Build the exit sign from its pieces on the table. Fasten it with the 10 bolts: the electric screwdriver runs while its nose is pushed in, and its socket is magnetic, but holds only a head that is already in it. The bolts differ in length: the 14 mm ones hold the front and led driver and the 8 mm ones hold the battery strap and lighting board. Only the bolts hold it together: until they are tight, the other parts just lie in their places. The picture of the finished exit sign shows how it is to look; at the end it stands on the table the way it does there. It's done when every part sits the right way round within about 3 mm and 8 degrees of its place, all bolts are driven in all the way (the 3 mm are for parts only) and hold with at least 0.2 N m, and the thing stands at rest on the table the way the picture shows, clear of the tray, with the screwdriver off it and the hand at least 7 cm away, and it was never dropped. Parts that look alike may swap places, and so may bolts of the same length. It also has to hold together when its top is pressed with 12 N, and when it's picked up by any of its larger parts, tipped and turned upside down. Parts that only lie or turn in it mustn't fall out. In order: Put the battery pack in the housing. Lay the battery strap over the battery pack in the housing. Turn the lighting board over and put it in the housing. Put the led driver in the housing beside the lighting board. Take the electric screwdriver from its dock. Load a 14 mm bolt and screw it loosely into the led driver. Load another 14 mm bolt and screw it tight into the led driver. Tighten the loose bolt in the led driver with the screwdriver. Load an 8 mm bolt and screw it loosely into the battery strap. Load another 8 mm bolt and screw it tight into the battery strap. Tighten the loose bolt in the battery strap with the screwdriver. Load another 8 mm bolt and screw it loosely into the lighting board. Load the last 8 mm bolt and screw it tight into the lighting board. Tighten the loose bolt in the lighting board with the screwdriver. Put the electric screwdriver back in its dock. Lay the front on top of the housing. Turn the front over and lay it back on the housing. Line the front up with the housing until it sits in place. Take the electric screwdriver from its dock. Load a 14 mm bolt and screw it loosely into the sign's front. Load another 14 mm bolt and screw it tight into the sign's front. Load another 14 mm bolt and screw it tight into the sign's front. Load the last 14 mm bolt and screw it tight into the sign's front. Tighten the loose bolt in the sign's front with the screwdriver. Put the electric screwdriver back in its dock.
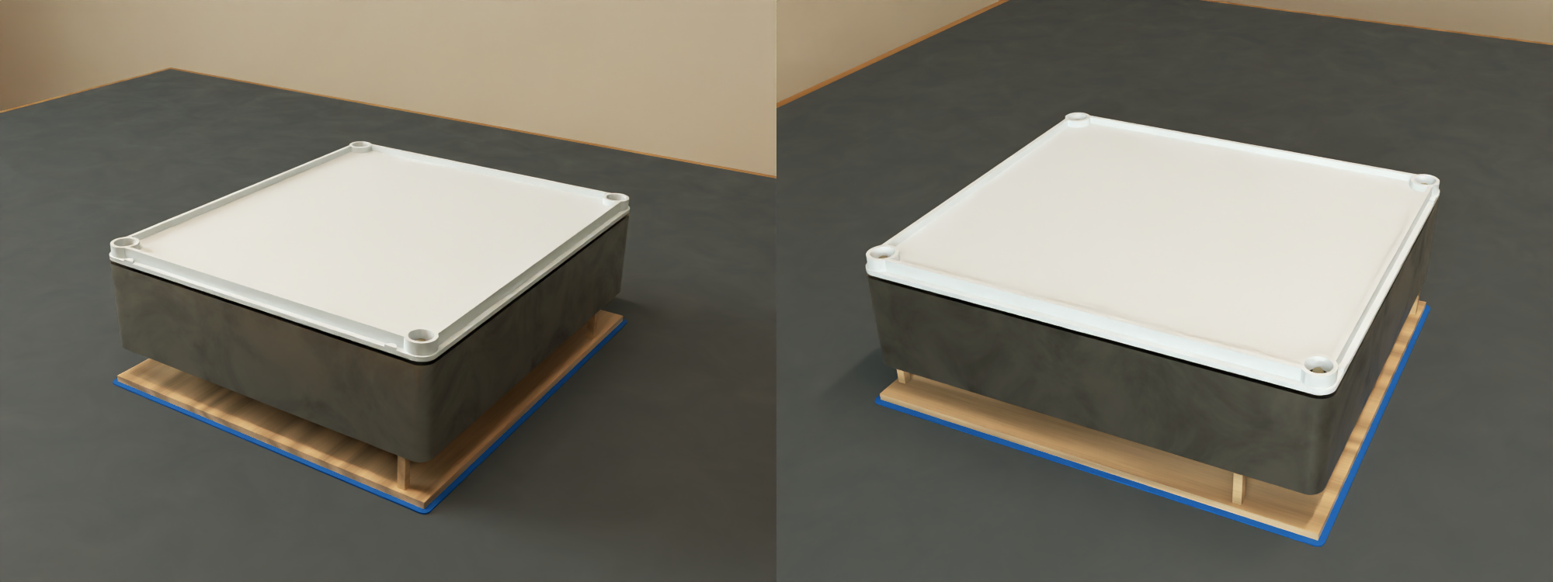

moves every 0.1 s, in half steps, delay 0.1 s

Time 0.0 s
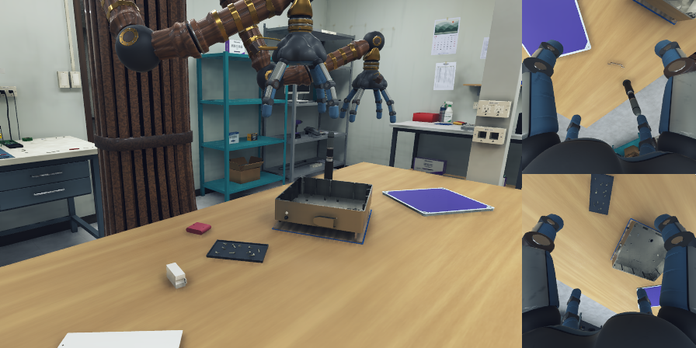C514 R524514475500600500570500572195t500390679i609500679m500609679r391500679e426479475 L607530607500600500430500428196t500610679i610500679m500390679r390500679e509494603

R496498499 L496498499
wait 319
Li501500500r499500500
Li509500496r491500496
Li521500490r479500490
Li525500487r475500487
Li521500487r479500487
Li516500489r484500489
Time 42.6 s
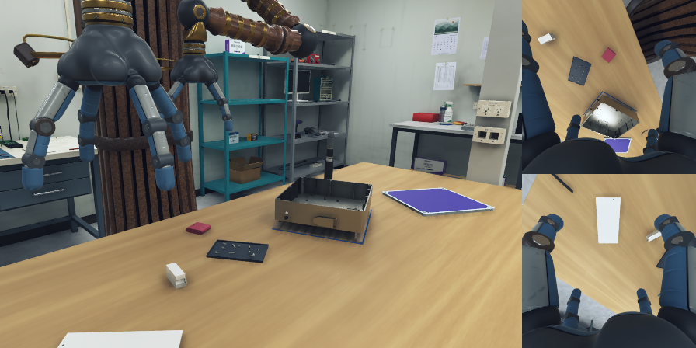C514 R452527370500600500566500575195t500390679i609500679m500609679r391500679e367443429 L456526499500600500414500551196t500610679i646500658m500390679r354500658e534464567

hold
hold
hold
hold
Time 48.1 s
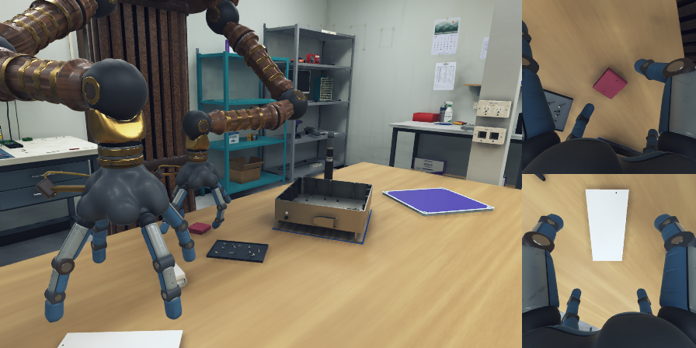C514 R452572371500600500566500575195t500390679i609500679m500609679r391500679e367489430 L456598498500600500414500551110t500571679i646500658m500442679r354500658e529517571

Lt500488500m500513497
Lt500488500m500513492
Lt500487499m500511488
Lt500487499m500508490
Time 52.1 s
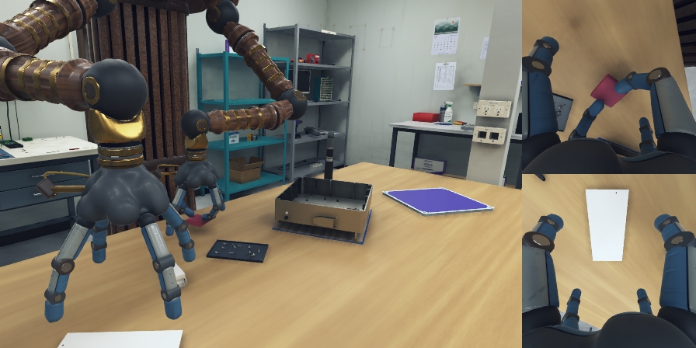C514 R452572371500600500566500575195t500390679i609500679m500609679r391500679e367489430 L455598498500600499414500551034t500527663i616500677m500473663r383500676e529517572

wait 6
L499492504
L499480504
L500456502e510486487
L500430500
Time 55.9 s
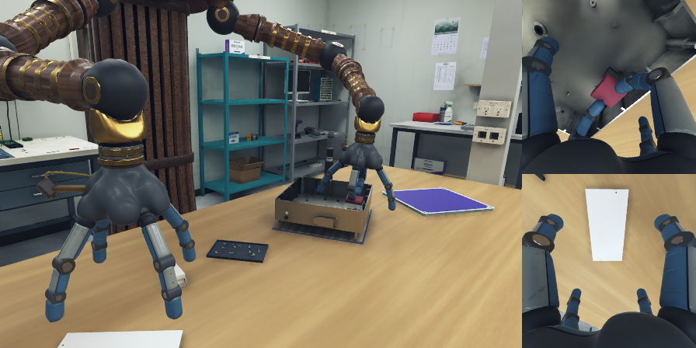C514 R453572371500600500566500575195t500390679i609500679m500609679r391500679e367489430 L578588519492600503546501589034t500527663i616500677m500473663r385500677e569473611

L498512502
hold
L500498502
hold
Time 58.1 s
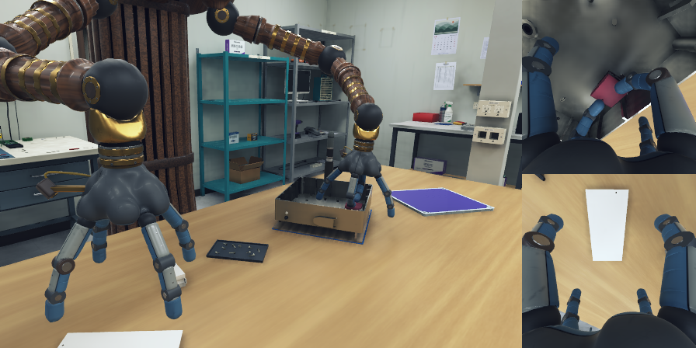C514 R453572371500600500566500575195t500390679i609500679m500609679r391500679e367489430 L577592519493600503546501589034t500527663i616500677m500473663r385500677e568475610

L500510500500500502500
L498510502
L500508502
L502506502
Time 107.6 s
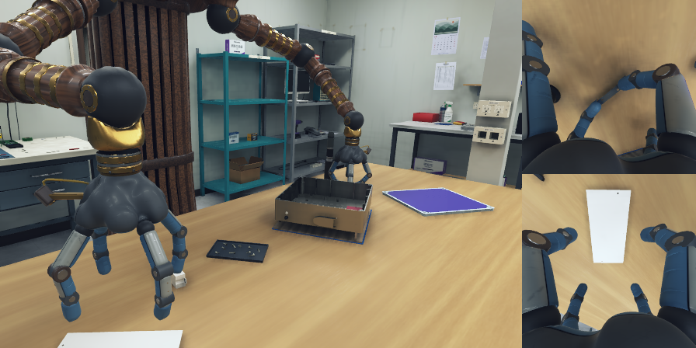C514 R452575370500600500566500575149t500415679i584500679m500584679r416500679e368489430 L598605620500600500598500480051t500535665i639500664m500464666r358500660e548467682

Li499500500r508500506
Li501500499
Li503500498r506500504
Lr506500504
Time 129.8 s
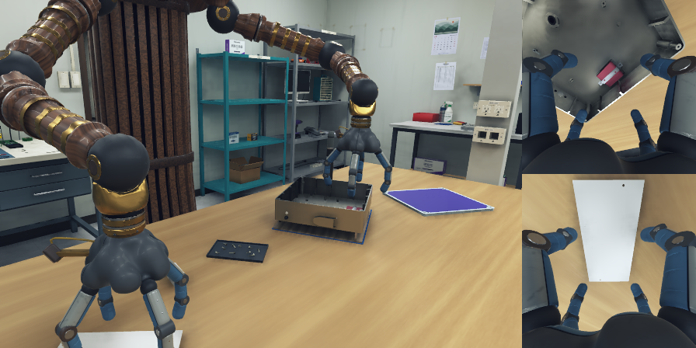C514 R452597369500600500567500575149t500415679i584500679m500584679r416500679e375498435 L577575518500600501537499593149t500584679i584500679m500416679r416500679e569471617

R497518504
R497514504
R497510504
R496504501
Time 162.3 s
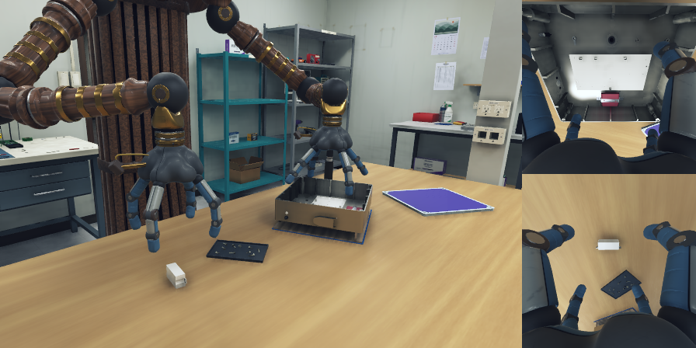C514 R455576428500600500520500598156t500412679i588500679m500587678r412500679e353509448 L557575525500600500459500591190t500605679i646500658m500395679r355500658e550505629

R498560500t500508500i488500500m500487501r512500500 Lt500491500m500511500
R498570502t500504500i488500500m500487500r512500500 Lt500494500m500512500
R498568502t500504500i488500500m500488500r512500500 Lt500495500m500512500
R500552502t500506500i488500500m500488500r512500500 Lt500495500m500512500
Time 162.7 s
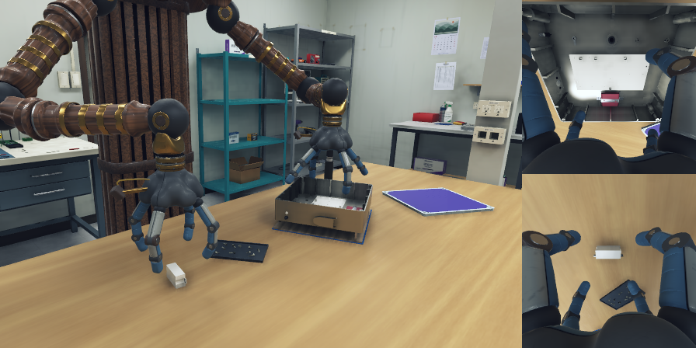C514 R455589427500600500520500598129t500422679i573500679m500571679r428500679e353513451 L557575525500600500459500591163t500593679i646500658m500411679r355500658e550505629

R500532502t500508500i488500500m500488500r512500500 Lt500493500m500512500
R499516504t500510500i488500500m500488500r512500500 Lt500492500m500512500
Rt500512500i488500500m500488500r512500500 Lt500491500m500512500
Rt500512500i488500500m500488500r512500500 Lt500492500m500512500
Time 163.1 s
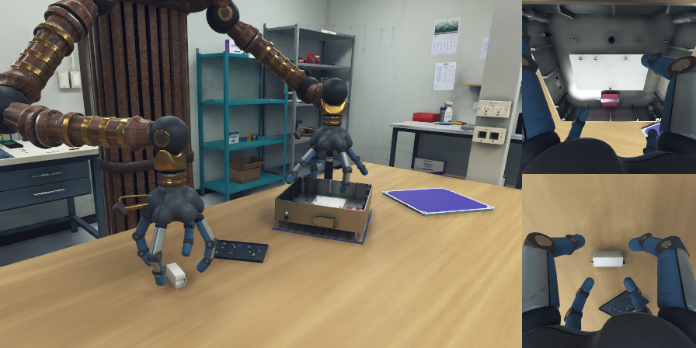C514 R455596428500600500520500598105t500432679i559500679m500557679r442500679e354515453 L557575525500600500459500591140t500585679i646500658m500425679r355500658e550505629

Rt500512500i488500500m500488500r512500500 Lt500492500m500512500
Rt500512500i488500500m500487500r512500500 Lt500492500m500512500
Rt500512500i488500500m500487500r512500500 Lt500491500m500512500
Rt500512500i489500500m500494500r511500500 Lt500491500m500512500
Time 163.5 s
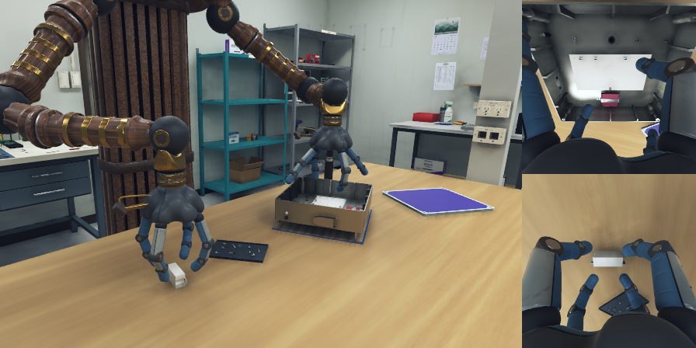C514 R455596428500600500520500598075t500448679i544500679m500542679r456500679e354516453 L557575525500600500459500591115t500574679i646500658m500440679r355500658e550505629

Rt500512500i494500500m500494500r506500500 Lt500489500m500512500
Rt500509500i499500500m500498500r501500500 Lt500488500m500512500
R500498500500498500500t500506498i490500496m500489496r510500496 Lt500488500m500512500
Rt500512494i478500490m500479490r522500490 Lt500487500m500513500
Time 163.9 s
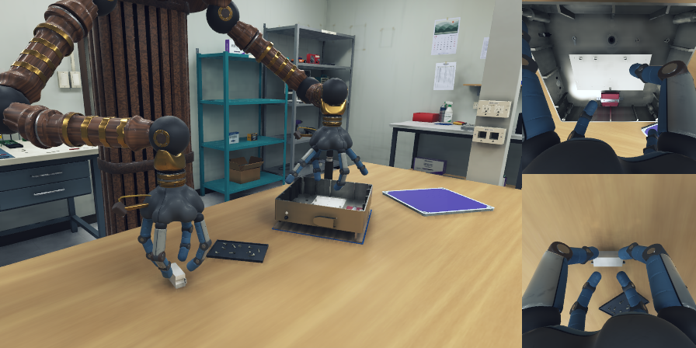C514 R455596428500600500519500598054t500462679i537500679m500536679r463500679e354515453 L557575525500600500459500591087t500560679i646500658m500454679r355500658e550505629

R498502502t500515492i473500487m500475487r527500487 Lt500487500m500513500
R498508502t500510496i484500493m500485493r515500493 Lt500487500m500513500
R498514500t500502500i497500500m500497500r503500500 Lt500487500m500513500
R498520500502500500500t500490507i520500510m500520510r481500509 Lt500487499m500506499
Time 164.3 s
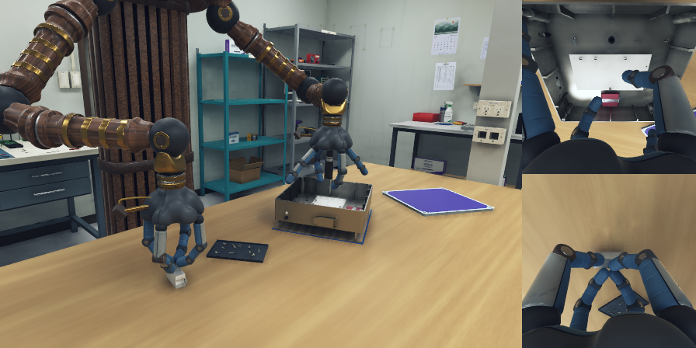C514 R455597427500600500519500598018t500475672i513500668m500513668r487500668e354516453 L557575525500600500459500591056t500544679i646500658m500469679r355500658e550505629

R498520500i522500510m500519509r478500510 Lt500487499m500507499
R498520500i521500509m500522509 Lt500487500
R498528502i522500509m500523509r478500509 Lt500494500m500501500
R498530502i524499510m499525510r476499510 Lt500495497i498500502m500511495r502500502
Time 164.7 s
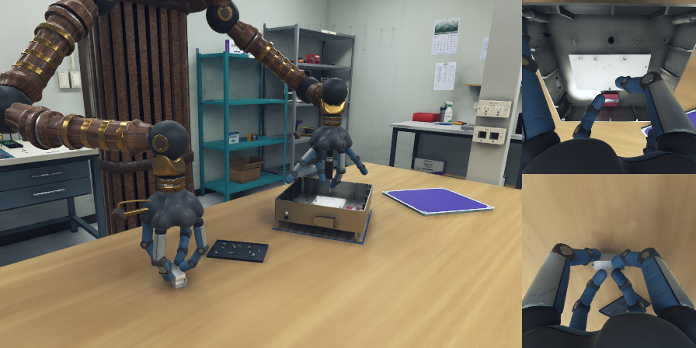C514 R455598427500600500519500598035t500466679i520501671m500520671r480501671e355516453 L557574525500600500459500591031t500528679i646500658m500477679r355500658e550505629

R497532504t500506500i511499509m499512509r489499509 Lt500488493i494500505m500522489r506500505
Ri509499508m499509508r491499508 Lt500484491i492500506m500527485r508500506
Rt500506500i508499507m499508507r492499507 Lt500486492i492500506m500520487r508500506
Rt500505500i506499506m499506506r494500506 Lt500494497i492500506m500507495r508500506
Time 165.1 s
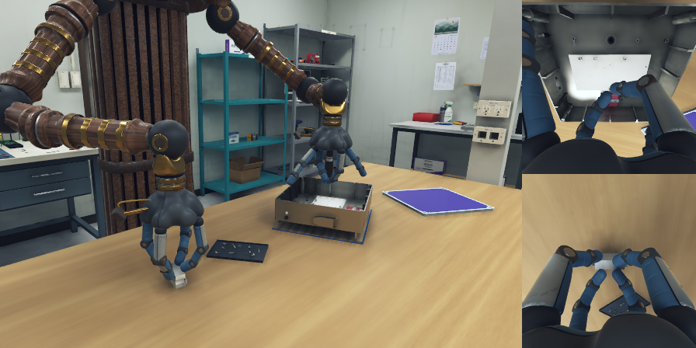C514 R455598427500600501519499598031t500471679i521501673m501521673r479500673e355515453 L557575525500600500459500591000t500514671i639500663m500498668r361500663e550505628

R496536503t500505500m499506506 Lt500500501i492500505m500499501r508500505
Rt500505500m499506506 Lt500502502i492500505m500496503r508500505
Rt500500499i505500505m499505505r495500505 Lt500509507i512500491m500479512r489500492
Ri504500505m499504505r496500505 Li515500489r488500492
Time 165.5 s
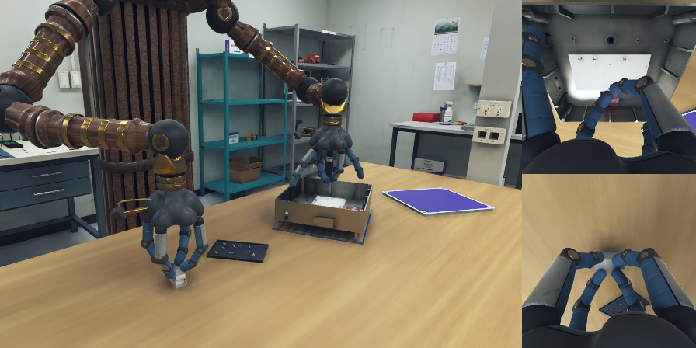C514 R455597427500600501519499598026t500474680i521500674m501520674r479500674e355515453 L557575525500600500459500591000t500516673i630500669m500496669r370500669e550505628

R496538501500500500500 Lr489500492
Rm499503505 Lr494500495
Ri503500504m499503504r497501504
Rm499502504
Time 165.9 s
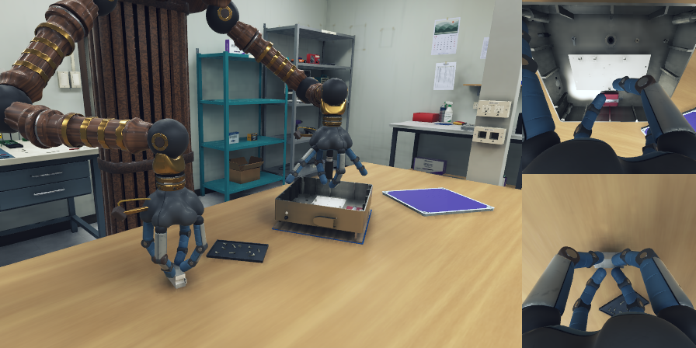C514 R455597427501600501518499598025t500473678i521499675m501518675r480499675e355515453 L557575525500600500459500591025t500523679i645500658m500478679r355500659e550505628

Ri502501504m499502504r498502504
R494540501
Ri502501504m498502504r498502504
Ri502501504m499501504r498502504
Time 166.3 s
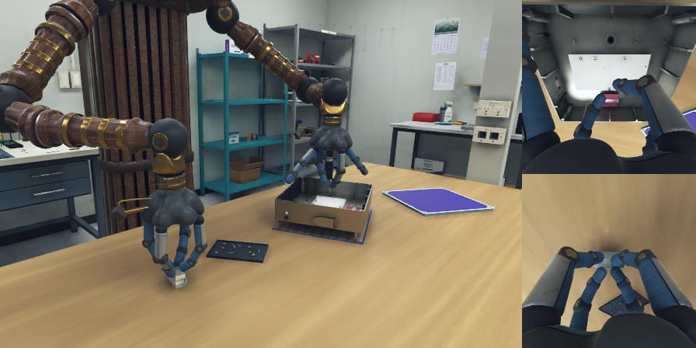C514 R455597427501600501519499598023t500473678i518499675m501516675r482498675e355515453 L557575525500600500459500591026t500523679i646500657m500478679r354500657e550505628

Ri502501504r498502504
Ri502501504m499502504r498502504
Ri502501504m499501504r498502504
Ri502501504r498501504
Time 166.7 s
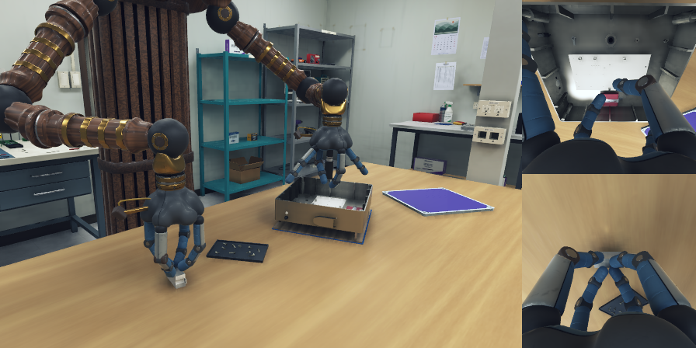C514 R455597427501600501519499598018t500473678i515499675m501511675r486499675e355516453 L557575525500600500459500591026t500523679i646500657m500478679r354500657e550505628

Ri502501504m499501504r498501504
Ri501501503m499501503r499501503
Rm499501503r499502503
Ri501501503m499500503r499502503
Rr500502503
Ri500502503m499500503
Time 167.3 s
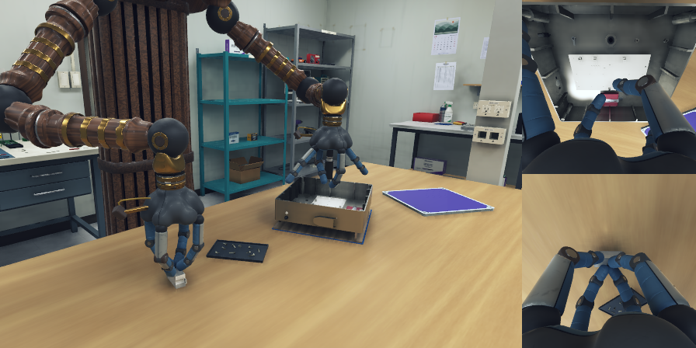C514 R455597427501600501519499598015t500474678i513498676m501508676r489498676e355516453 L557575525500600500459500591026t500523679i646500657m500478679r354500657e550505628

Ri499502502m499499502r501502502
Rm499498502r502502502
Ri498502502
Ri497502501r503503501
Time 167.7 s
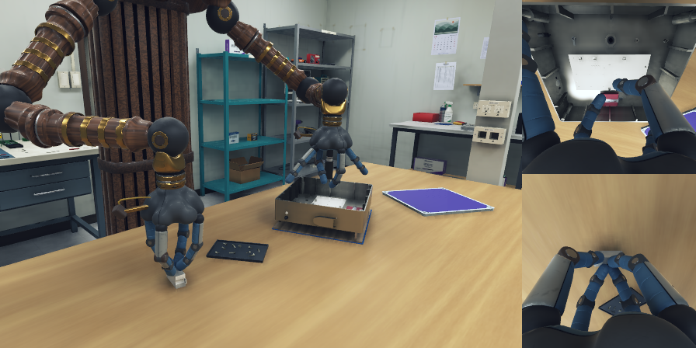C514 R456596427501600501519499598014t500474678i512498678m501507678r490497678e355515453 L557575525500600500459500591026t500523679i646500657m500478679r354500657e550505628

Ri496502501r504503501
Ri495502500
Rr503502500
Rt500501500i497501498m499497498r503502498
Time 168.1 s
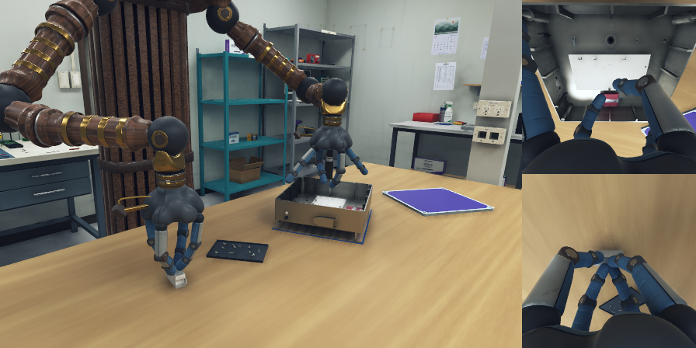C514 R456596427501600501519499598015t500474678i512499680m501508680r492498680e355515453 L557575525500600500459500591026t500523679i646500657m500478679r354500657e550505628

Rt500505498i491501495m499491495r509502495
Rt500508497i486501492m499485492r515502492
Rt500509496i483502491m499483490r517502490
hold
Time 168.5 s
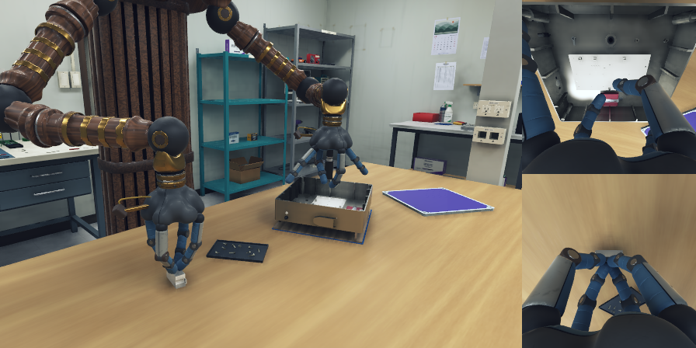C514 R456596427501600501518499598008t500480676i511497678m502507679r492497679e355515453 L557575525500600500459500591026t500523679i646500657m500478679r354500657e550505628

R490544497
R491540495
R491532495
R490520497
R490510497
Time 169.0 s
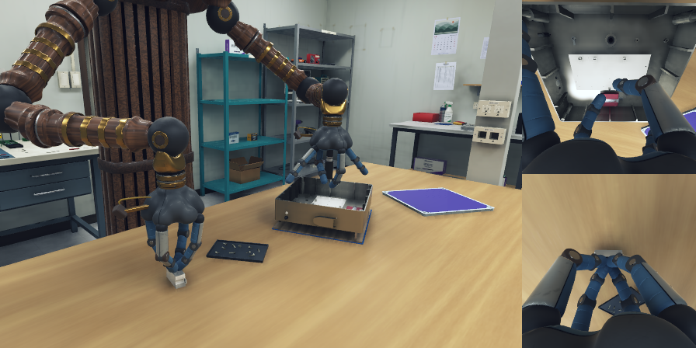C514 R456596428501600502518498598005t500481675i510496678m501506678r493496678e355515453 L557575525500600500459500591026t500523679i646500657m500478679r354500657e550505628

R492500497m499484491r516504491
R494496499
R496496501
Rm499483490
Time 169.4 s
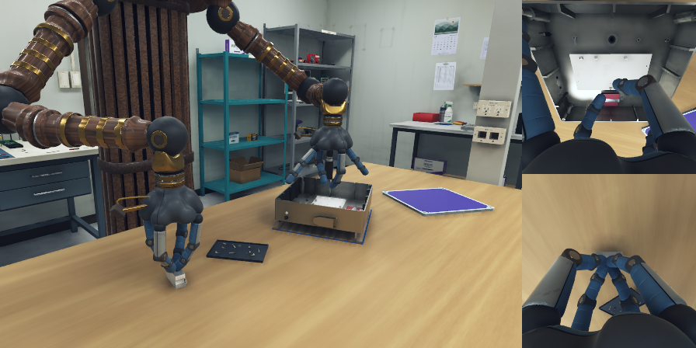C514 R455596427500600501519499598006t500481675i510495678m501507679r493496679e354515453 L557575524500600500459500591026t500523679i646500657m500478679r354500657e550505629

hold
hold
Ri485505491
hold
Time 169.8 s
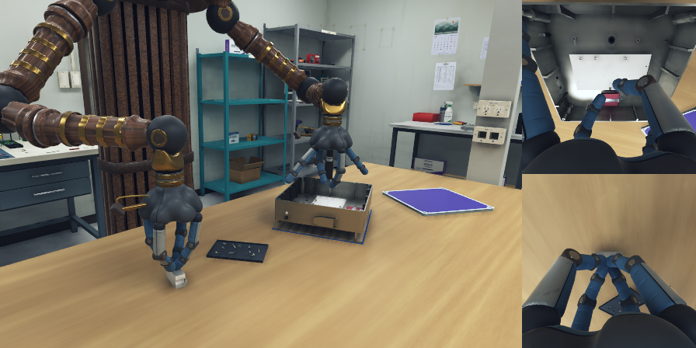C514 R455596427500600501519499598006t500481675i510495678m501507679r493496679e354515453 L557574525500600500459500591026t500523679i646500657m500478679r354500657e550505629

Rt500502499i487504492m499485491r514504492
Rt500496501i499504497m499499496r501504497
Rt500488503i517504500m499519500r482504500
Rt500485503i522504500m499526500r475504502
Ri522503502m499524501r476503501
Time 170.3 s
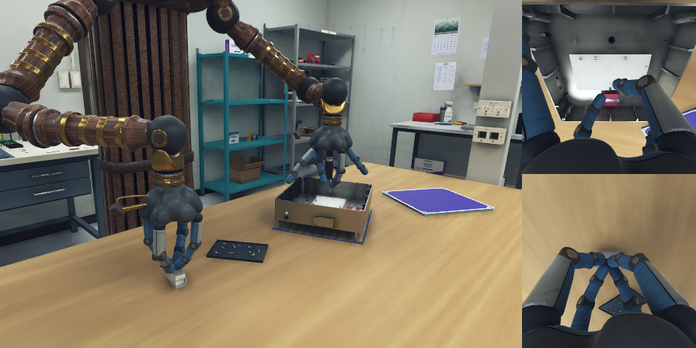C514 R455596427500600501519499598022t500473678i516498677m501515678r486498678e354515453 L557574525500600500459500591026t500523679i646500657m500478679r354500657e550505629

Rr485501501
hold
Rm500502500r497500500
Ri501500500
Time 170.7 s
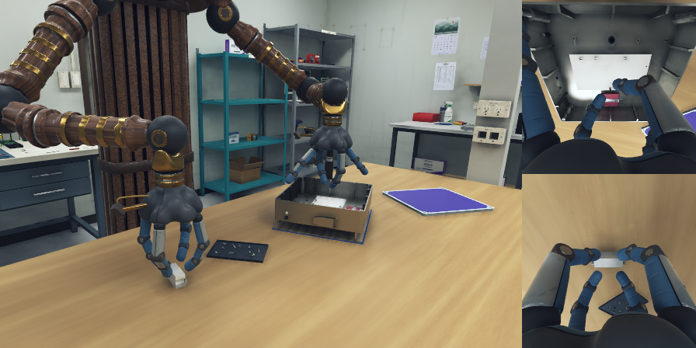C514 R455596427500600501519499598050t500465679i534500679m500535679r466500679e354515453 L557574525500600500459500591026t500523679i646500657m500478679r354500657e550505629

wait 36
R500504502
R500512500
R500520502
R498524502
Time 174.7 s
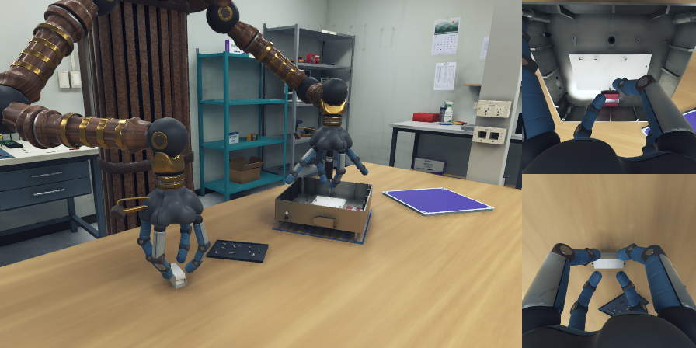C514 R455597427500600501519499598050t500465679i534500679m500535679r465500679e354515453 L557575525500600500459500591026t500523679i646500657m500478679r354500657e550505629

R498522502498502500500
R498514502
R498506502
R498504500
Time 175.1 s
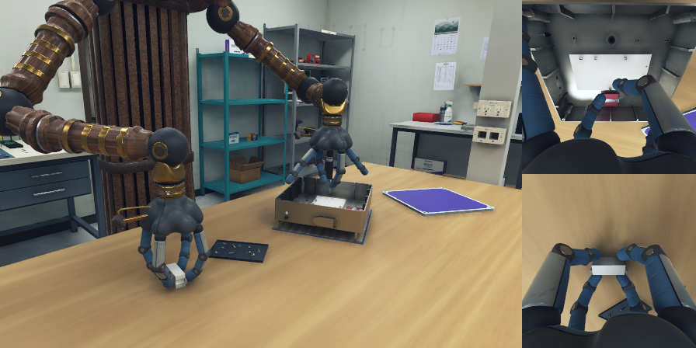C514 R455602427500600500520500598050t500465679i534500679m500535679r465500679e355517454 L557575525500600500459500591026t500523679i646500657m500478679r354500657e550505629

hold
hold
Rt500501500i499500500m500499500r501500500
Rt500505500i495500500m500495500r505500500
hold
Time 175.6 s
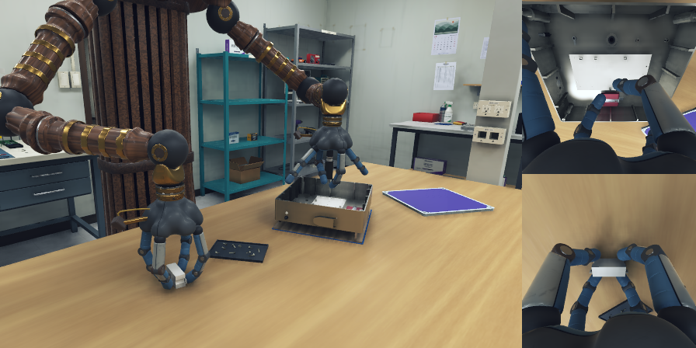C514 R454603427500600500519500598049t500466679i534500679m500534679r466500679e355517454 L557575525500600500459500591026t500523679i646500657m500478679r354500657e550505629

Rt500505500i495500500m500495500r505500500
Rt500505500i495500500m500495500r505500500
Rt500505500i495500500m500495500r505500500
Rt500505500i494500500m500494500r506500500
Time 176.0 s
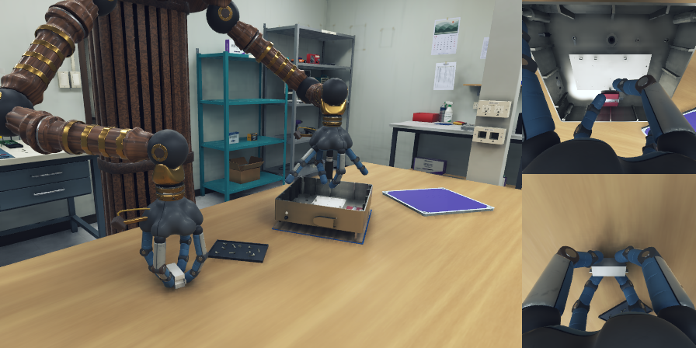C514 R454603427500600500520500598037t500472679i528500679m500529679r471500679e355517454 L557575525500600500459500591026t500523679i646500657m500478679r354500657e550505629

Rt500501499i498500499m500497499r503500499
Rt500505497i493500496m500492496r508500496
Rt500509495i487501493m501487493r513499493
Rt500511495i485501492m501485492r515499492
